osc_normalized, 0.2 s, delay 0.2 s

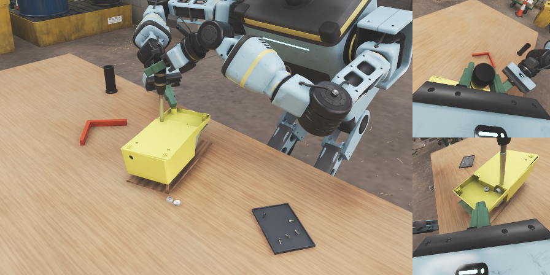R 453 -192 128, 29 82 -49, 95 -32 2, 0. L 541 -160 268, 36 -77 -52, -90 -43 0, 33. Base. Camera 1160 668 656, -61 -61 -51, -71 70 0

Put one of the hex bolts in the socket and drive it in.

[0.000, 0.000, 0.000, 0.000, 0.000, 0.000, 1.00, 0.003, -0.003, 0.004, 0.000, 0.000, 0.000, 0.99, 0.000, 0.000, 0.000]
